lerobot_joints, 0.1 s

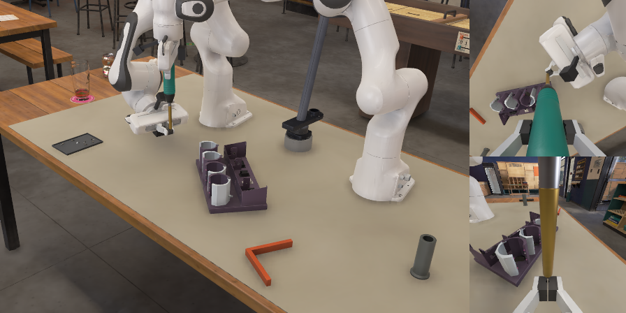R joints 0 17 -5 152 93 78 11, 429 -211 119, 17 96 -22, 98 -17 0, 1. L joints -84 -32 129 88 25 73 -6, 432 -201 324, 0 0 -100, -75 -67 0, 36. Camera 1479 1068 888, -65 -61 -46, -70 72 4
{"right_j1.pos": 0.3, "right_j2.pos": 17.2, "right_j3.pos": -5.0, "right_j4.pos": 152.4, "right_j5.pos": 93.4, "right_j6.pos": 78.4, "right_j7.pos": 10.8, "right_grip.pos": 1, "left_j1.pos": -83.8, "left_j2.pos": -31.9, "left_j3.pos": 129.1, "left_j4.pos": 87.6, "left_j5.pos": 25.1, "left_j6.pos": 72.8, "left_j7.pos": -6.2, "left_grip.pos": 45}

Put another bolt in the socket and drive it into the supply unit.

{"right_j1.pos": 0.3, "right_j2.pos": 17.1, "right_j3.pos": -5.0, "right_j4.pos": 152.4, "right_j5.pos": 93.5, "right_j6.pos": 78.3, "right_j7.pos": 10.8, "right_grip.pos": 0, "left_j1.pos": -83.7, "left_j2.pos": -31.4, "left_j3.pos": 129.2, "left_j4.pos": 88.2, "left_j5.pos": 25.3, "left_j6.pos": 72.2, "left_j7.pos": -7.7, "left_grip.pos": 33}
